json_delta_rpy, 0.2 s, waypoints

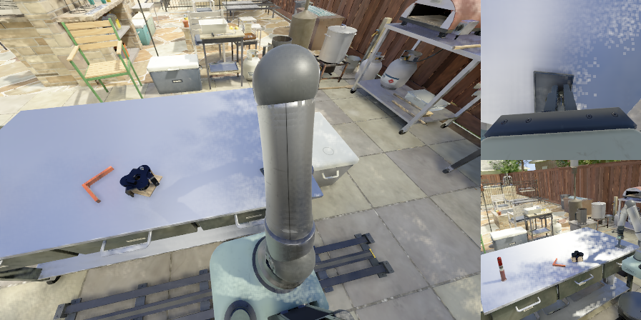R 406 -125 20, 0 0 -100, 40 -92 0, 10. Base. Head -13 52. Camera 6 133 651, 60 -14 -78, -23 -97 0

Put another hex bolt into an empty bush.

{"arm": {"position": {"x": 0.7, "y": -0.2, "z": 6.2}, "grip": 0.00}}
